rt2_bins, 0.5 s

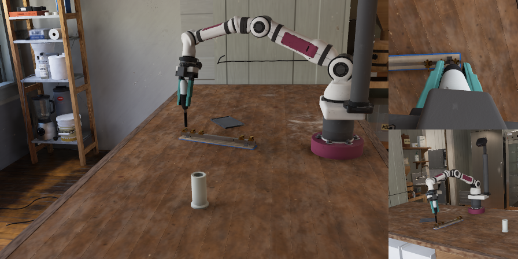R 556 -81 146, 10 24 -97, 91 -41 0, 30. Camera 206 1356 516, 20 -93 -31, -98 -20 -4

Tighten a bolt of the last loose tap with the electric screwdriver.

0 128 127 122 128 128 128 255
